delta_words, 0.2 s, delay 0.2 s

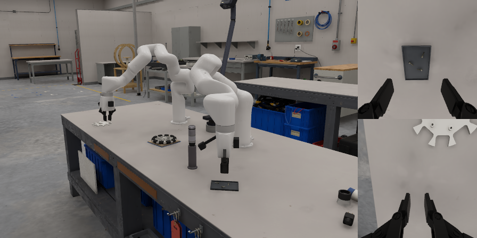R -509 496 2130, -7 100 -5, 72 8 69, 28. L 176 492 1199, 1 100 1, 16 -1 99, 88. Camera 1344, -1 24 97, 100 2 0

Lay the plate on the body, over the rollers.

R left 58 down 2 away 87 tipaway 2 tipright 2 open 3 L right 0
